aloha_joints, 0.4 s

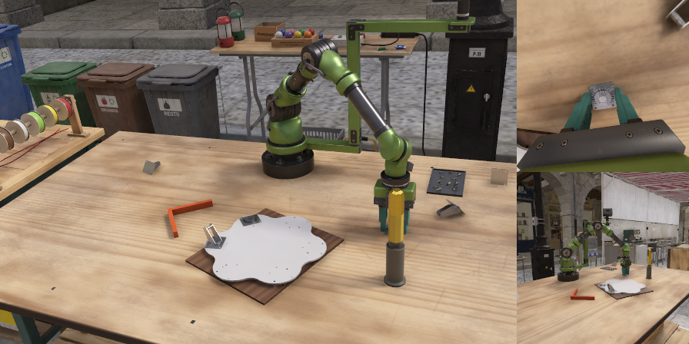R joints -46 45 11 88 -26 56 45, 282 392 13, 0 0 -100, -2 100 0, 43. Camera 1436 589 783, -80 -39 -45, -39 92 -10
[-0.811, 0.778, 0.200, 1.543, -0.452, 0.982, 0.793, 0.45]

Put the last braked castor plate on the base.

[-0.777, 0.715, 0.187, 1.532, -0.445, 1.065, 0.775, 0.32]
